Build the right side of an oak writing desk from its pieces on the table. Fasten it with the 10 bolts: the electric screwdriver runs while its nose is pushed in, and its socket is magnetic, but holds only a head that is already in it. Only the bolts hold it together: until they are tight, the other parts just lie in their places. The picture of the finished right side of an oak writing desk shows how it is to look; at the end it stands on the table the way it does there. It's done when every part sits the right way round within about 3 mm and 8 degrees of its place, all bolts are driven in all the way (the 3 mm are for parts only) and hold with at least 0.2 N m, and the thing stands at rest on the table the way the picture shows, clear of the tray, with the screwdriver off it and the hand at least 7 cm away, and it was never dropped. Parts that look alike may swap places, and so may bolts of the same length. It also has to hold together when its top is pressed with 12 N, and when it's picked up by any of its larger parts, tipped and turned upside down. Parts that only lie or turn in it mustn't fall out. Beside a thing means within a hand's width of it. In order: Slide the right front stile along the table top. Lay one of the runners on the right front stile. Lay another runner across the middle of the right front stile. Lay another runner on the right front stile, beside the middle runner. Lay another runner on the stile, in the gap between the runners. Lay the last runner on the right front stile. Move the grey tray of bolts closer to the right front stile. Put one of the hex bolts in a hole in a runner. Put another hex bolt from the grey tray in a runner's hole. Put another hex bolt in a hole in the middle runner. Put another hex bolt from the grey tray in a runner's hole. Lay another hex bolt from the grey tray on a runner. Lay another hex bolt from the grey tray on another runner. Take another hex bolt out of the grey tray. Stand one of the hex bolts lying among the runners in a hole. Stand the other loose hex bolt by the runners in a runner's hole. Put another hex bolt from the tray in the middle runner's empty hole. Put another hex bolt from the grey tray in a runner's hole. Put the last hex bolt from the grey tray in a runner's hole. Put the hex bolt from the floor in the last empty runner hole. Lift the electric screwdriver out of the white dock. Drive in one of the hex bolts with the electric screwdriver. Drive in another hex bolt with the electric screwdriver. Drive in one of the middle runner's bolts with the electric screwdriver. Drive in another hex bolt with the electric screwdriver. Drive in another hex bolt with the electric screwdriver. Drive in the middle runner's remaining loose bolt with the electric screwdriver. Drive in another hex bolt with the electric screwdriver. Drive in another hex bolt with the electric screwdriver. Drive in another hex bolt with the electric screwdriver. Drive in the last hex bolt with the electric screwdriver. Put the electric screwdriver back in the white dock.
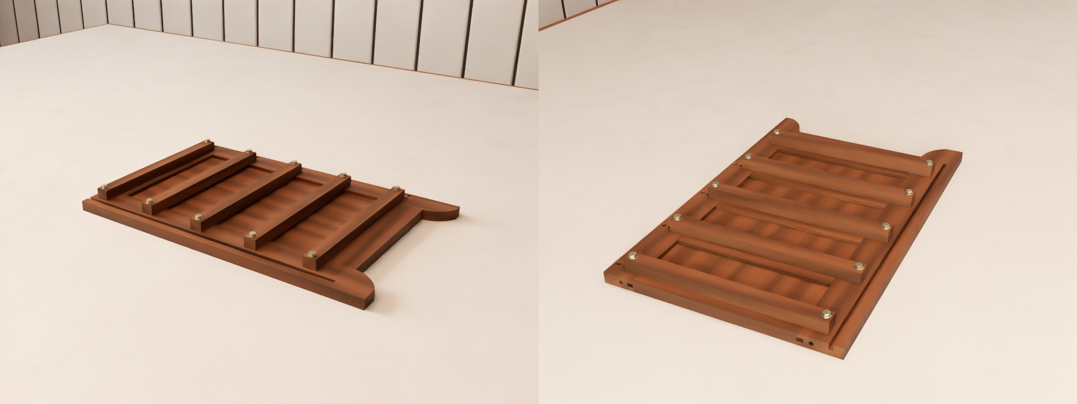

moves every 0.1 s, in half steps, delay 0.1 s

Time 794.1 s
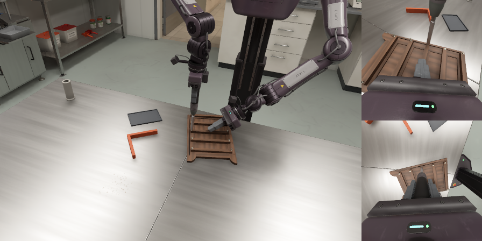C537 R516634469499600501516499599031e478527519 L535672468419556485481500598000e648583486

hold
R502506502
hold
hold
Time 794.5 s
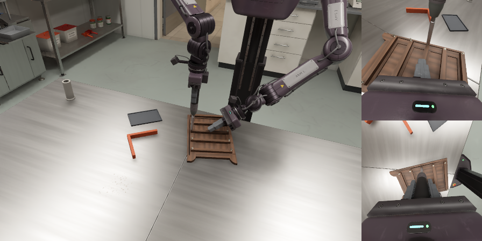C537 R516634469499600501516499599031e478527519 L535672468419556485481500598000e648583486

R500506504
R498506504
R498506502
hold
